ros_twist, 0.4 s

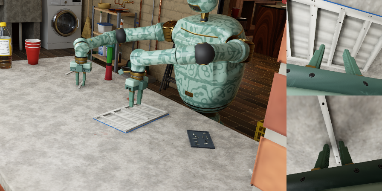R 567 -446 776, -1 0 -100, -76 65 1, 24. L 550 33 825, 0 0 -100, -97 -23 0, 44. Base. Camera 1510 1231 1415, -60 -72 -34, -78 62 9

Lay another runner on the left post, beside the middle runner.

right_twist: {linear: {x: -0.001, y: 0.001, z: -0.003}, angular: {x: 0.00, y: 0.00, z: 0.00}}
right_gripper: {position: 0.000}
left_twist: {linear: {x: 0.000, y: 0.000, z: 0.000}, angular: {x: 0.00, y: 0.00, z: 0.00}}
left_gripper: {position: 0.044}
cmd_vel: {linear: {x: 0.000, y: 0.000}, angular: {z: 0.000}}
